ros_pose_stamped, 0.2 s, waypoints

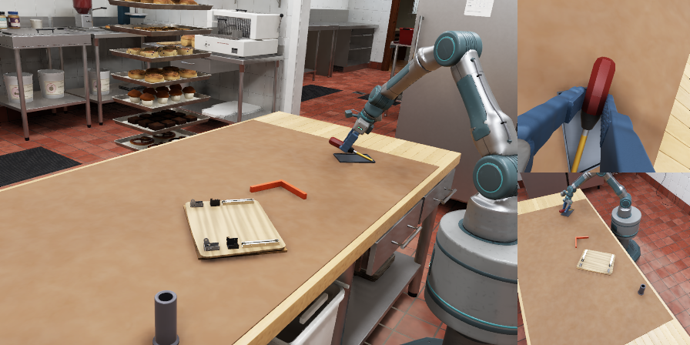R 651 -281 51, 49 -1 -87, 28 -94 17, 30. Base. Camera -102 1409 609, 53 -77 -36, -81 -59 7
pose: {position: {x: 0.6512, y: -0.2814, z: 0.0514}, orientation: {x: 0.954, y: 0.162, z: 0.247, w: 0.049}}
gripper: {position: 0.0304}
base: {forward: 0.0000, left: 0.0000, turn_left: 0.000}

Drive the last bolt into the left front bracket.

pose: {position: {x: 0.6515, y: -0.2803, z: 0.0522}, orientation: {x: 0.954, y: 0.162, z: 0.246, w: 0.048}}
gripper: {position: 0.0004}
